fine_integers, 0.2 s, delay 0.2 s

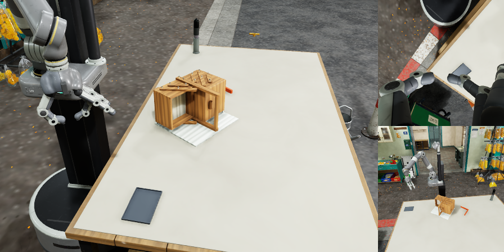R 462 275 295, 0 0 -100, -56 83 1, 27, tips 0 -26 158, 30 125 157, 0 24 160, -30 125 157. Base. Camera 1291 755 855, -83 -11 -55, -13 99 0
46203,27530,29490,9213,-30017,-78,2660,0,-2620,15793,3034,12486,15673,0,2370,16012,-3034,12492,15658,0,0,0

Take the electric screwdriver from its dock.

45568,28570,29485,9474,-29935,-75,2686,0,-2620,15799,3034,12547,15593,0,2413,16042,-3034,12496,15654,4,0,8
